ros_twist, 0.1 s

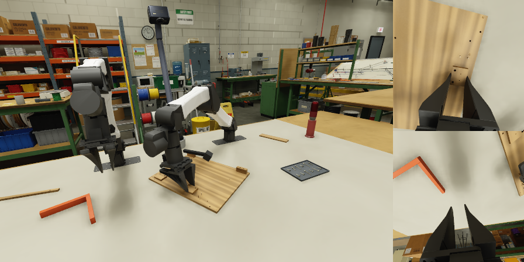R 366 -302 901, 31 -1 -95, 1 100 0, 26. L 402 -67 786, 14 8 -99, 51 -86 0, 31. Camera 891 -222 1161, -88 34 -33, 38 93 -5

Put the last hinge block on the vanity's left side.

right_twist: {linear: {x: 0.000, y: 0.000, z: 0.000}, angular: {x: 0.00, y: 0.00, z: 0.00}}
right_gripper: {position: 0.026}
left_twist: {linear: {x: 0.000, y: 0.000, z: 0.000}, angular: {x: 0.00, y: 0.00, z: 0.00}}
left_gripper: {position: 0.026}
